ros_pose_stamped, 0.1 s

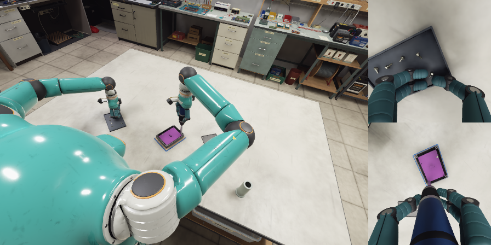R 507 -127 939, 2 2 -100, 71 71 3, 27, tips 0 -23 144, 12 21 146, -12 21 146. L 494 292 762, 0 0 -100, 90 43 0, 6, tips 0 12 129, 12 -11 131, -12 -11 130. Base. Camera -33 -307 1530, 64 20 -74, 38 -92 8
right_pose: {position: {x: 0.5065, y: -0.1269, z: 0.9388}, orientation: {x: 0.383, y: 0.924, z: 0.013, w: 0.003}}
right_gripper: {position: 0.0269}
right_thumb: {thumb_x: 0.0000, thumb_y: -0.0227, thumb_z: 0.1445}
right_index: {index_x: 0.0115, index_y: 0.0213, index_z: 0.1461}
right_middle: {middle_x: -0.0115, middle_y: 0.0214, middle_z: 0.1457}
left_pose: {position: {x: 0.4936, y: 0.2922, z: 0.7623}, orientation: {x: -0.534, y: -0.845, z: 0.001, w: 0.002}}
left_gripper: {position: 0.0058}
left_thumb: {thumb_x: 0.0000, thumb_y: 0.0122, thumb_z: 0.1290}
left_index: {index_x: 0.0115, index_y: -0.0107, index_z: 0.1305}
left_middle: {middle_x: -0.0115, middle_y: -0.0108, middle_z: 0.1305}
base: {forward: 0.0000, left: 0.0000, turn_left: 0.000}

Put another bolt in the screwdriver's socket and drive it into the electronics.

right_pose: {position: {x: 0.5064, y: -0.1268, z: 0.9400}, orientation: {x: 0.383, y: 0.924, z: 0.013, w: 0.003}}
right_gripper: {position: 0.0120}
right_thumb: {thumb_x: 0.0000, thumb_y: 0.0082, thumb_z: 0.1295}
right_index: {index_x: 0.0115, index_y: -0.0040, index_z: 0.1361}
right_middle: {middle_x: -0.0115, middle_y: -0.0034, middle_z: 0.1348}
left_pose: {position: {x: 0.4937, y: 0.2923, z: 0.7614}, orientation: {x: -0.530, y: -0.848, z: 0.001, w: 0.002}}
left_gripper: {position: 0.0000}
left_thumb: {thumb_x: 0.0000, thumb_y: 0.0082, thumb_z: 0.1290}
left_index: {index_x: 0.0115, index_y: -0.0057, index_z: 0.1305}
left_middle: {middle_x: -0.0115, middle_y: -0.0058, middle_z: 0.1304}
base: {forward: 0.0000, left: -0.0002, turn_left: 0.000}
